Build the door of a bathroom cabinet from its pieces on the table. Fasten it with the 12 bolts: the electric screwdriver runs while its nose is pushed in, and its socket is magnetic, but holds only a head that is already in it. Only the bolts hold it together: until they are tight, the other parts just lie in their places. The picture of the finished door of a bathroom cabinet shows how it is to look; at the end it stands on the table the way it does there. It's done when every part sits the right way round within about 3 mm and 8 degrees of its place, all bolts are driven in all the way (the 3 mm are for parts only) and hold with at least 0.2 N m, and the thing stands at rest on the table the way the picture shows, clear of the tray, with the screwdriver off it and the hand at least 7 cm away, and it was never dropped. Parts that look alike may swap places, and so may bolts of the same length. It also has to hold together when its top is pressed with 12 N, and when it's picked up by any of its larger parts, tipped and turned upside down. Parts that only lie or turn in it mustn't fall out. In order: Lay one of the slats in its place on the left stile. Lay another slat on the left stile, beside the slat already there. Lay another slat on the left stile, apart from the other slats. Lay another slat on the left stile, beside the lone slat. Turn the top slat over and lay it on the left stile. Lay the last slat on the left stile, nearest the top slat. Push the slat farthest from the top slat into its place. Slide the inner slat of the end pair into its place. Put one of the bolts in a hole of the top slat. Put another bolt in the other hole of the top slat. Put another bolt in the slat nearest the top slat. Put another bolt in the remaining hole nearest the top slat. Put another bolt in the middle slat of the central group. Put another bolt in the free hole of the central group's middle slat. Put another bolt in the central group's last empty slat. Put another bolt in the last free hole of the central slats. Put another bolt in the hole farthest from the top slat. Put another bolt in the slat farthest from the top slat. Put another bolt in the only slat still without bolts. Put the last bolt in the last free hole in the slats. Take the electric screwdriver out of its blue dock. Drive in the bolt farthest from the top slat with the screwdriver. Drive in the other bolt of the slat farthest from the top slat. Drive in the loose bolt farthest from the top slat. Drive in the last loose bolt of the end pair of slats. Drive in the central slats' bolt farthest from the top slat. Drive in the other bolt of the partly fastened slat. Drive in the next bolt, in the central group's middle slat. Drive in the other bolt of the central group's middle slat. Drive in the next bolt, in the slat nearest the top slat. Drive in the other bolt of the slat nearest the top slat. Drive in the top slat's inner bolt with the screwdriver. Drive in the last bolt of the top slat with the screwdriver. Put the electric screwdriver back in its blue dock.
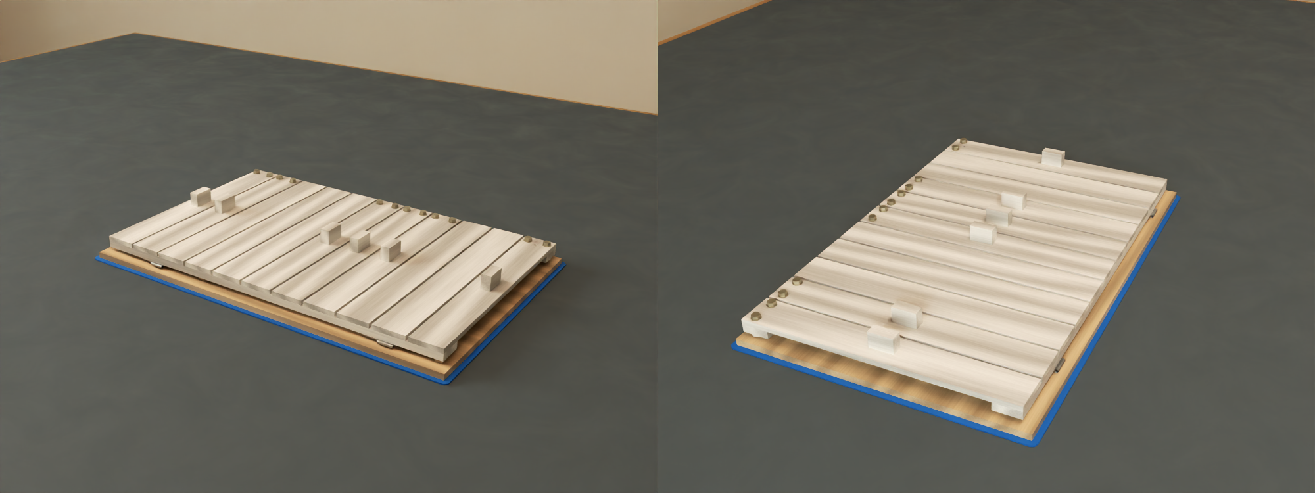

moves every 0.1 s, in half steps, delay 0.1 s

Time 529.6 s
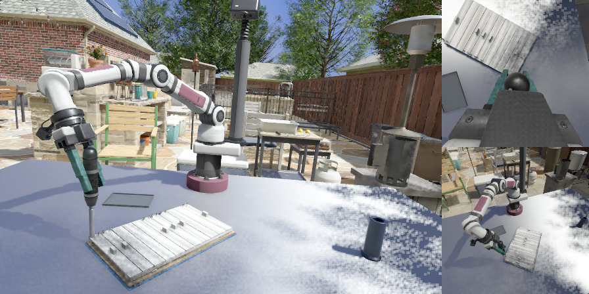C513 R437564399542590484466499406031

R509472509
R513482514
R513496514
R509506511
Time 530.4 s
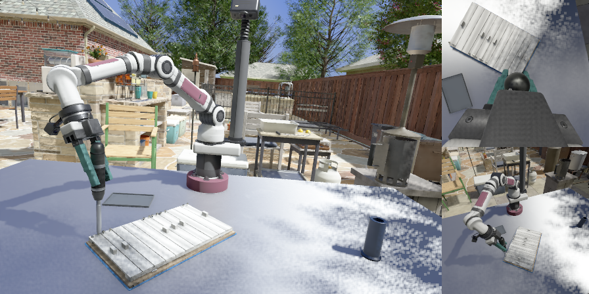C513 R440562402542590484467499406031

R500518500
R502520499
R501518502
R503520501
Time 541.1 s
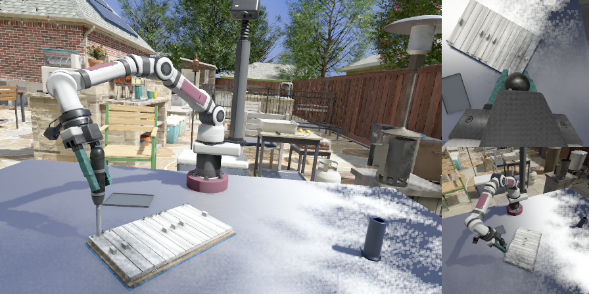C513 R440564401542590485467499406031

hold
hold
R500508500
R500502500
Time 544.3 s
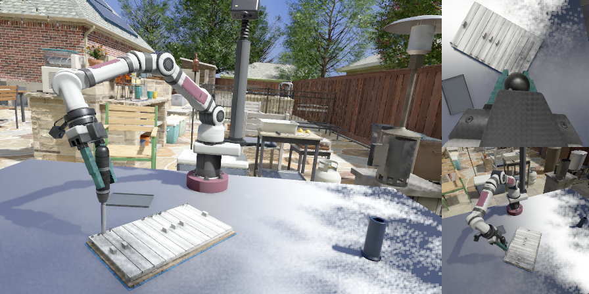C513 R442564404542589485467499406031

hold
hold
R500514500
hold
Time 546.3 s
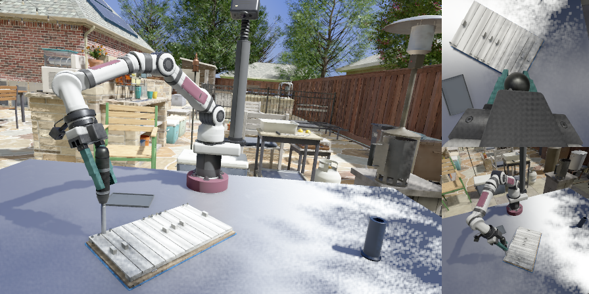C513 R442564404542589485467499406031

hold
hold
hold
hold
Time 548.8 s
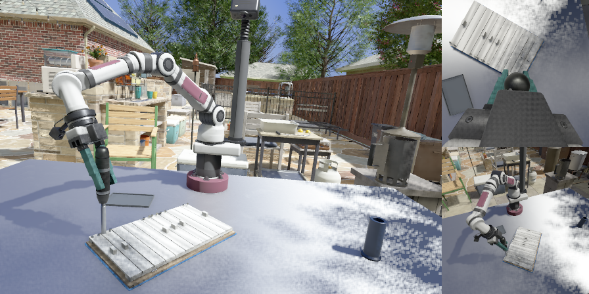C513 R442564404542589485467499406031

hold
hold
R500508500
R500500500
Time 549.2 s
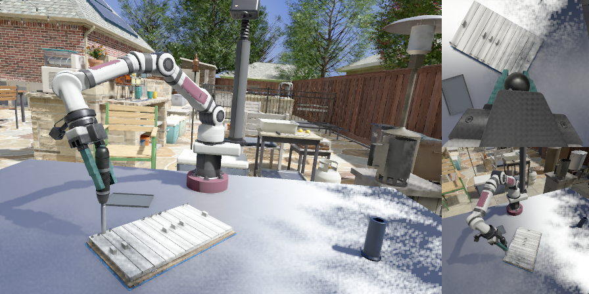C513 R442564404542589485467499406031

R501488502
R501478502
R504474505
R508476507
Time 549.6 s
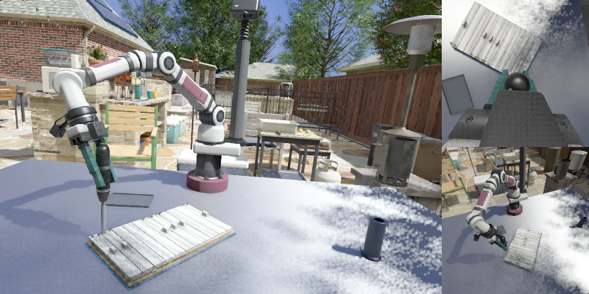C513 R442562404542590484467499406031

R512486512
R513496514
R509504511
R505510506
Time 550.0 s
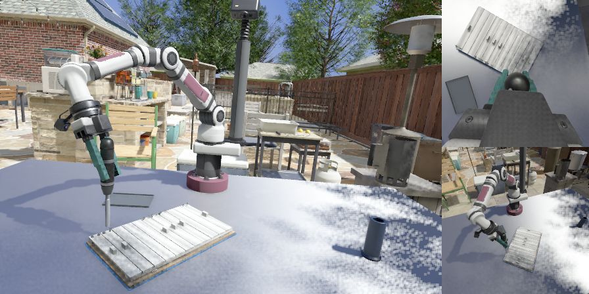C513 R444559406542590484467499406031

R501512502
R500512500
R500510500
R500512500
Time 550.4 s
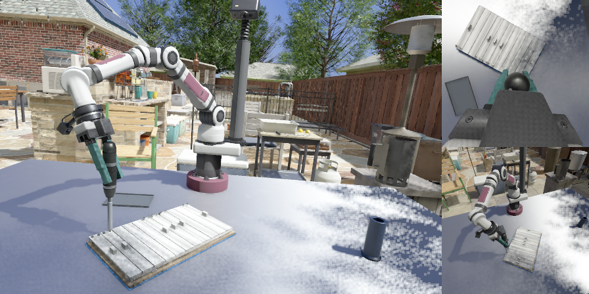C513 R445562407542590485467499406031

R498518501
R498520501
R500516500
hold
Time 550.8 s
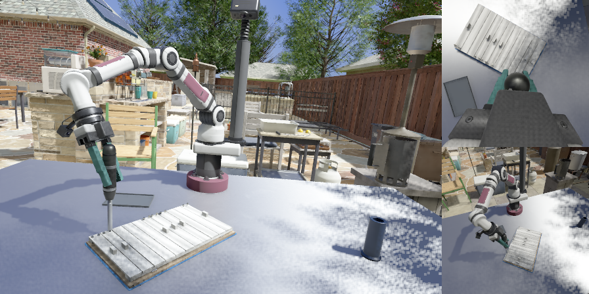C513 R445563407542589485467499406031

hold
hold
hold
hold
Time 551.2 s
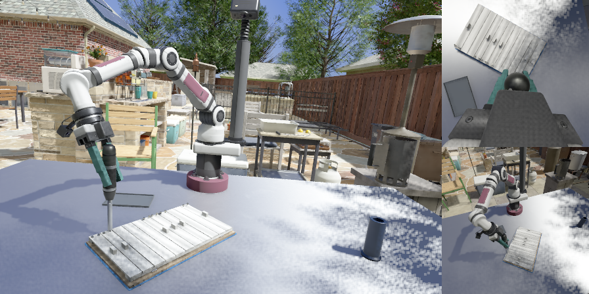C513 R445563407542589485467499406031

R500516500
hold
hold
hold
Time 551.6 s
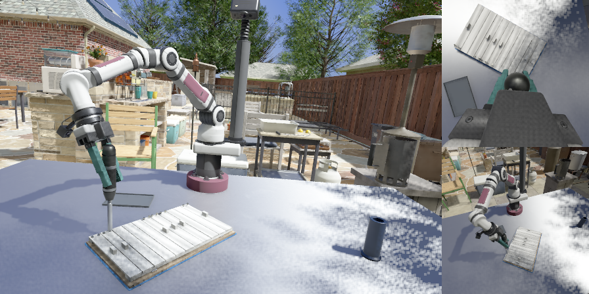C513 R445563407542589485467499406031

hold
hold
hold
hold
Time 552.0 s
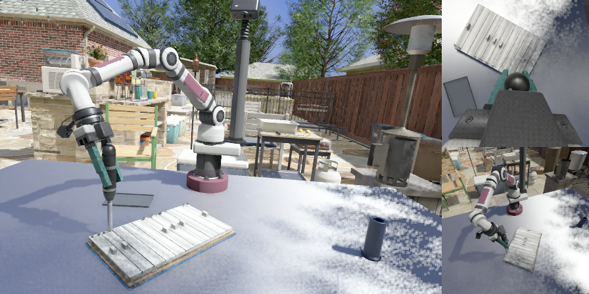C513 R445564407542589485467499406031

hold
hold
hold
R500516500
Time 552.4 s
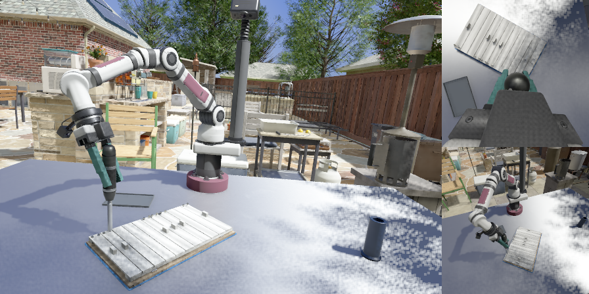C513 R445564407542589485467499406031

hold
hold
hold
hold
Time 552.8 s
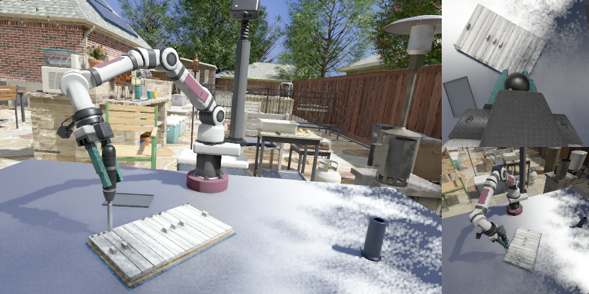C513 R445564407542589485467499406031

hold
hold
hold
hold
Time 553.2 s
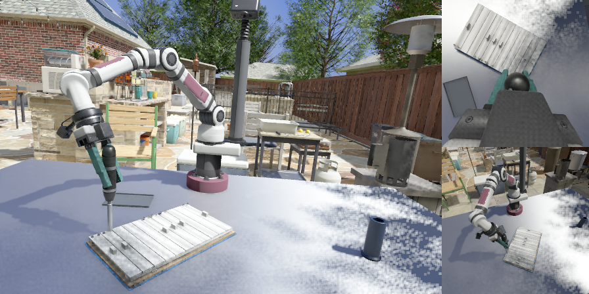C513 R445564407542589485467499406031

hold
hold
R500514500
hold
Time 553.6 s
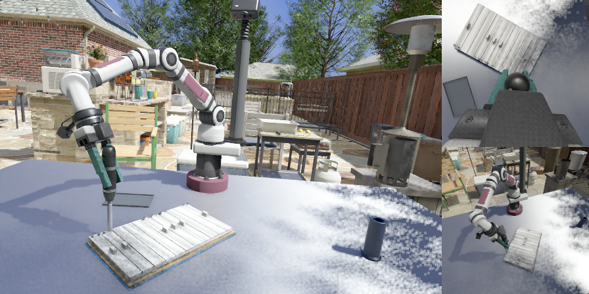C513 R445564407542589485467499406031

hold
R501514502
hold
R500516500
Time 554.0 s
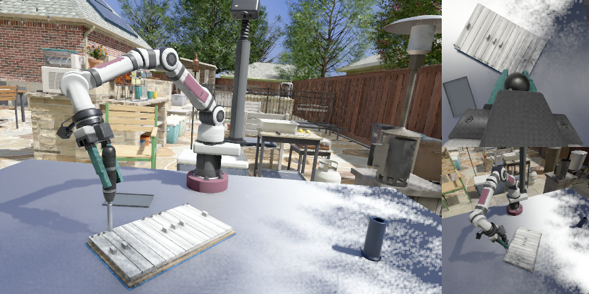C513 R445564407542589485467499406031

hold
hold
hold
hold
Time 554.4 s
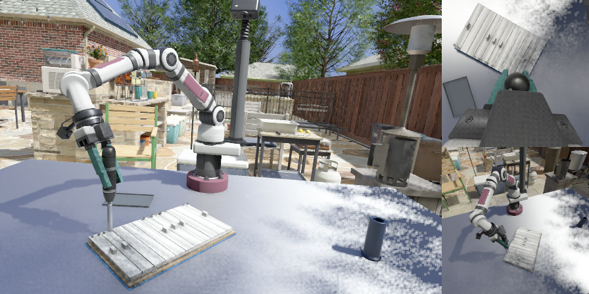C513 R445564407542589485467499406031

hold
hold
R500514500
hold
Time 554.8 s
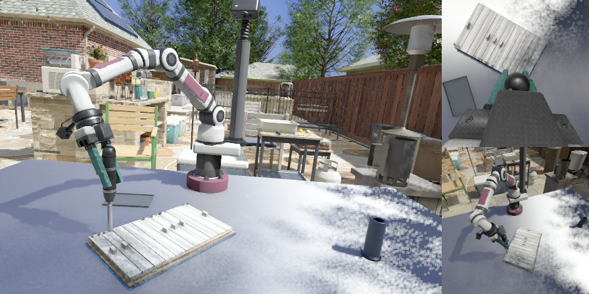C513 R445564407542589485468499405031

hold
hold
hold
hold
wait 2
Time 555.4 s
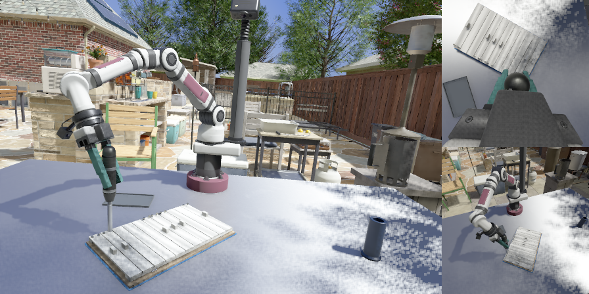C513 R445564407542589485467499406031

hold
hold
hold
hold
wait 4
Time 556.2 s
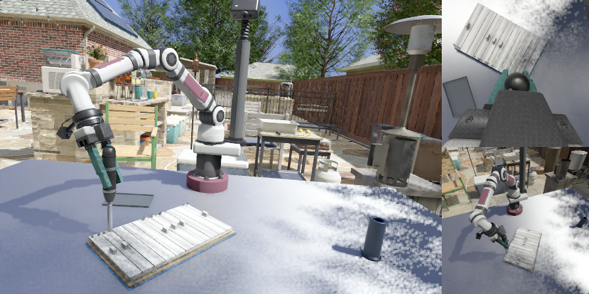C513 R445564407542589485467499406031

hold
hold
hold
hold
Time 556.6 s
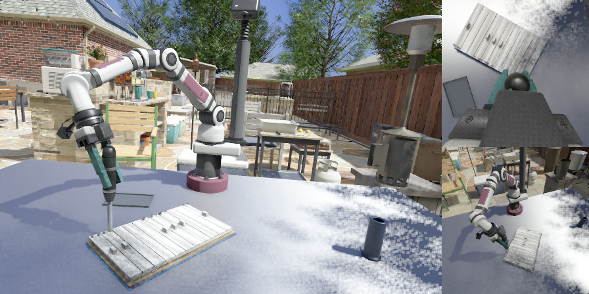C513 R445564407542589485467499406031

hold
hold
R500510500
R501504502
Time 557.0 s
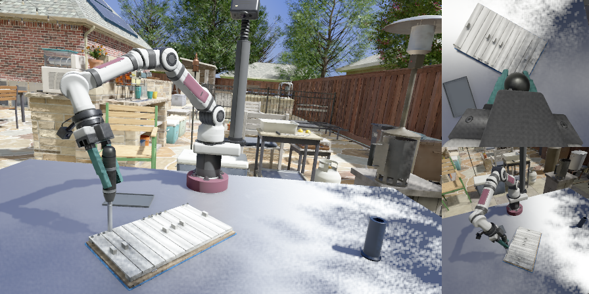C513 R445564407542589485467499406031

R501492502
R501478502
R506474508
R516472517
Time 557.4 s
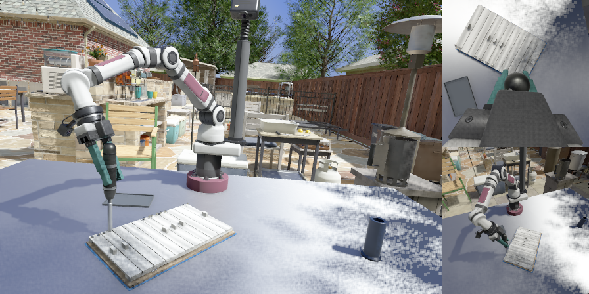C513 R445562407542590485467499406031

R529478531
R542486545
R548492553
R552494556
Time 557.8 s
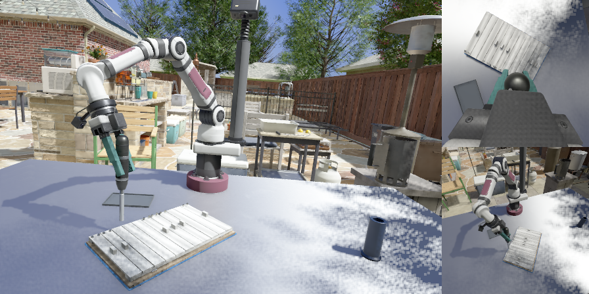C513 R452558414541590484467498406031

R547496551
R540502541
R528508527
R513512514
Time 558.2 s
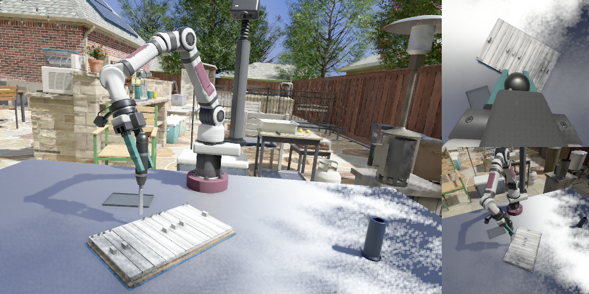C513 R460559423541590484467499406031

R504514505
R501514502
R500512500
R500512500
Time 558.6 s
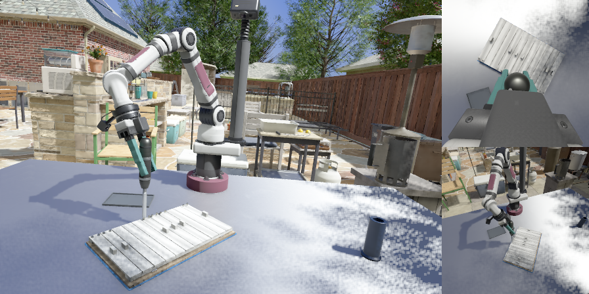C513 R462562424542590485467499406031

R500514500
R500516500
R500516500
hold
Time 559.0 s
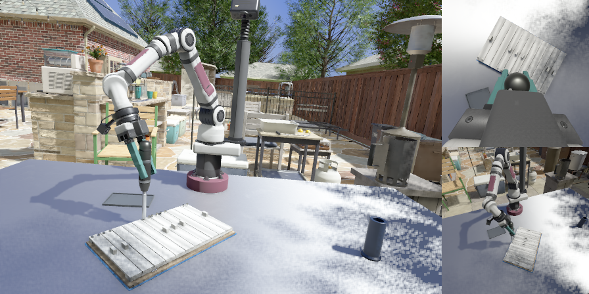C513 R461563424542590485467499406031

hold
hold
R500514500
hold
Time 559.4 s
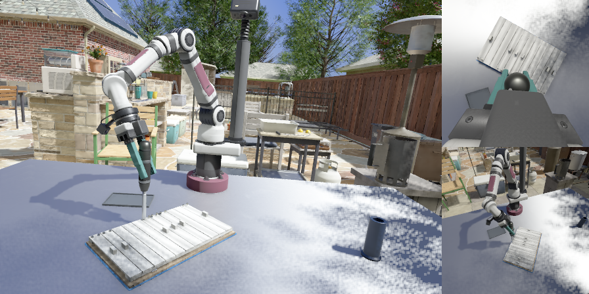C513 R461563424542589485467499406031

hold
hold
hold
hold
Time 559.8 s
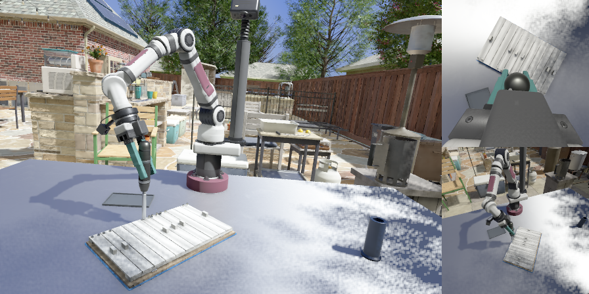C513 R461563424542589485467500406031

hold
hold
hold
hold
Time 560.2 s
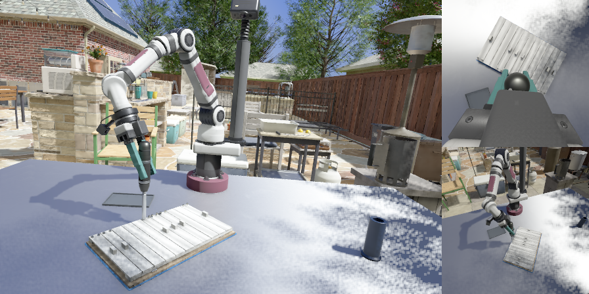C513 R461564424542589485467500406031

hold
R501514502
hold
hold
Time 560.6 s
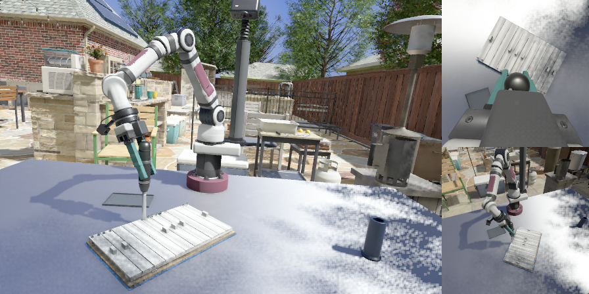C513 R461564425542589485467499406031

hold
hold
hold
hold
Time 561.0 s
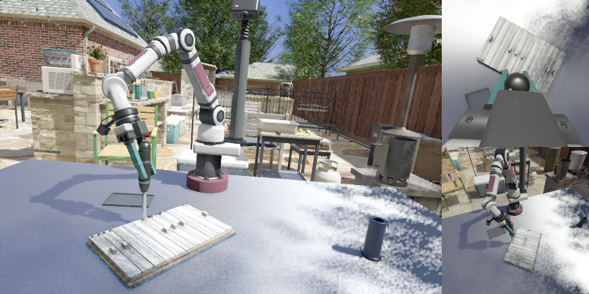C513 R461564425542589485467499406031

hold
hold
hold
hold
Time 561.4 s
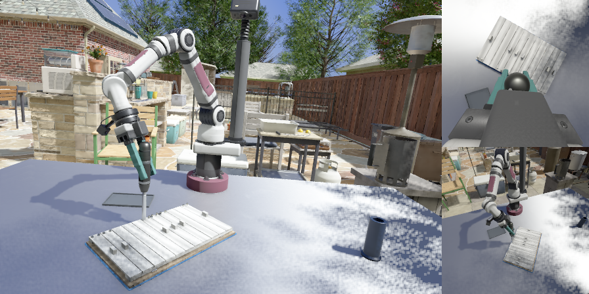C513 R461564425542589485467499406031

R500512500
hold
hold
hold
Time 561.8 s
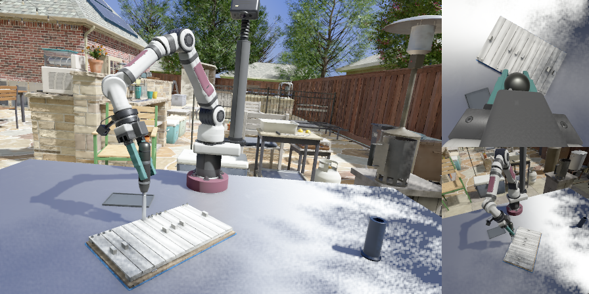C513 R461564424542589485467500406031

R503514501
hold
hold
hold
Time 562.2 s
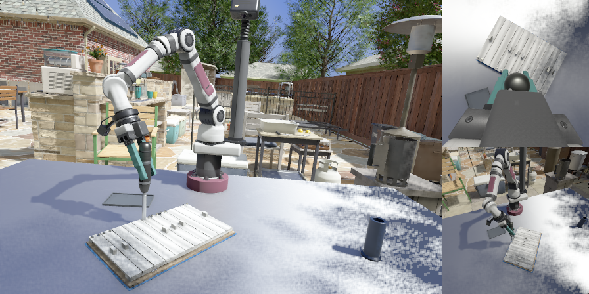C513 R461564425542589485467499406031

hold
hold
hold
hold
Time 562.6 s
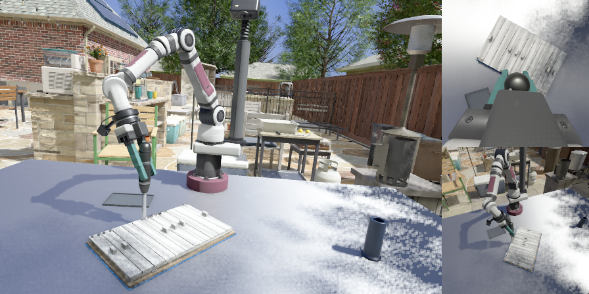C513 R461564424542589485467499406031

hold
R500512500
hold
hold
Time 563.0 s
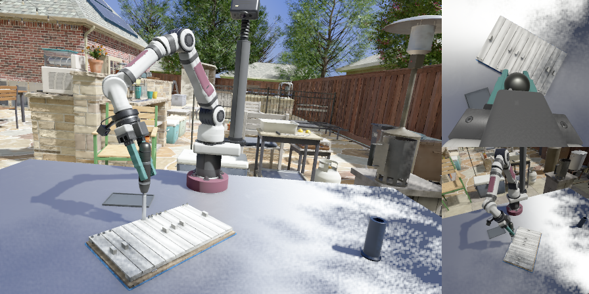C513 R461564424542589485467499406031

hold
hold
hold
hold
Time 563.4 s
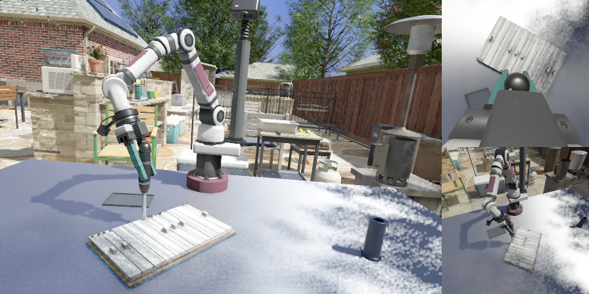C513 R461564424542589485467499406031

hold
hold
hold
hold
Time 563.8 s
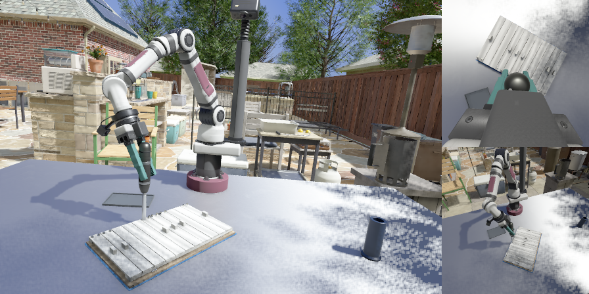C513 R461564424542589485467499406031

hold
hold
hold
hold
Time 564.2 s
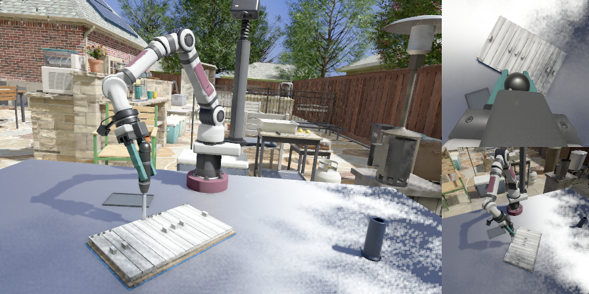C513 R461564424542589485467499406031

hold
hold
hold
hold
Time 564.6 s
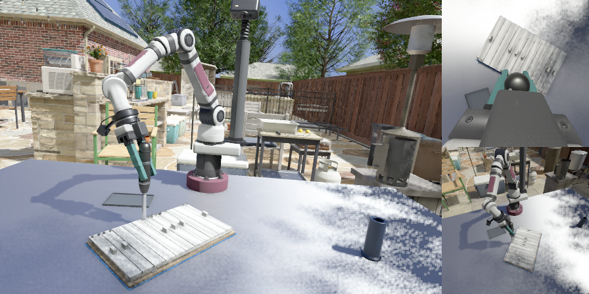C513 R461564424542589485467499406031

hold
hold
hold
R502508499
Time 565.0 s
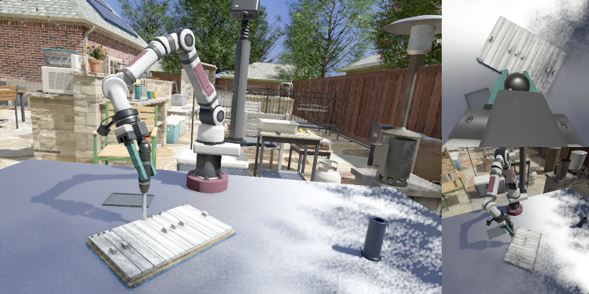C513 R461564424542589485467499406031

R502502499
R502492499
R503480501
R504474505
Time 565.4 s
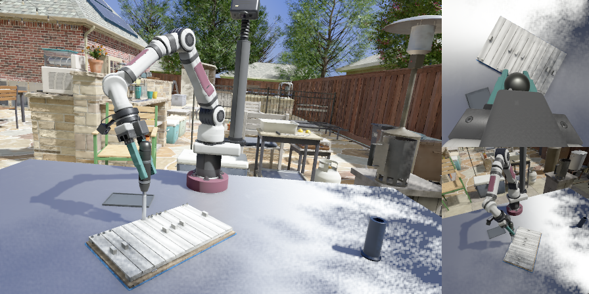C513 R461563424542590485467499405031

R509474511
R514486516
R513500514
R509508509
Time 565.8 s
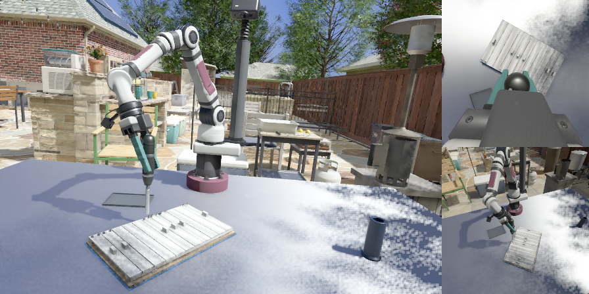C513 R464560427541590484467499406031

R502512505
R501514502
R500512500
R500514500
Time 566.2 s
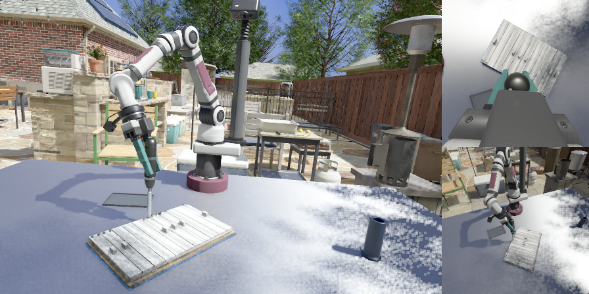C513 R464562427542590484467499406031

R500518500
R500518500
R500518500
hold
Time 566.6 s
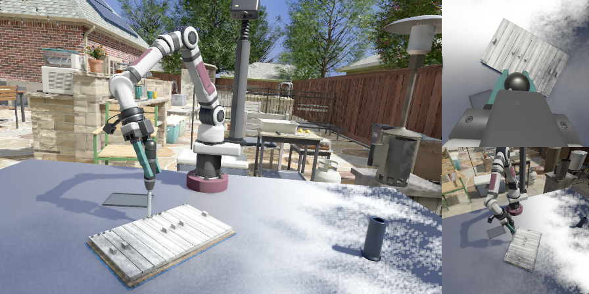C513 R464563427542590485467499406031

hold
hold
R503514501
hold
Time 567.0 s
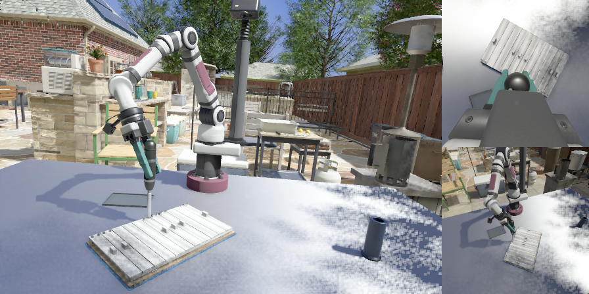C513 R464563427542589485467499406031

hold
R500514500
hold
hold
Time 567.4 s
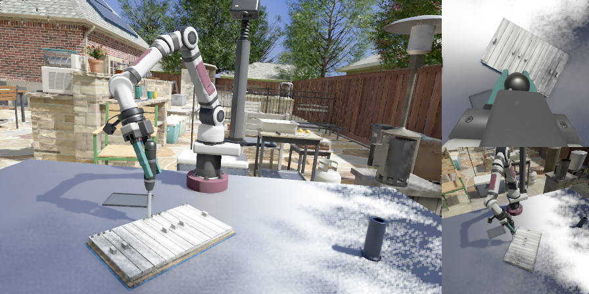C513 R464564427542589485467499406031

hold
hold
hold
R501514502
